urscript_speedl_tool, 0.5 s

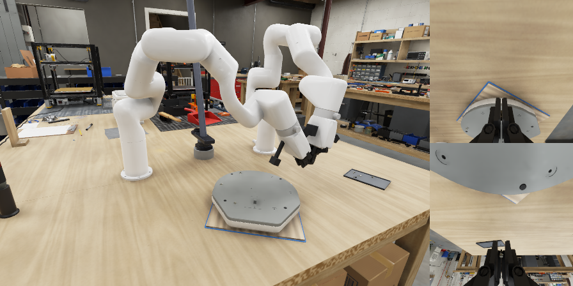R 315 332 755, 50 83 25, -43 -1 90, 11. L 355 331 774, -20 98 -10, 44 0 -90, 2. Camera 456, 1 34 94, 100 -2 0

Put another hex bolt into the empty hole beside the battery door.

speedl(in_tool([0.000, 0.000, 0.000, 0.00, 0.00, 0.00]), a=5) # right
rq_move(237) # right
speedl(in_tool([0.000, 0.000, 0.000, 0.00, 0.00, 0.00]), a=5) # left
rq_move(255) # left
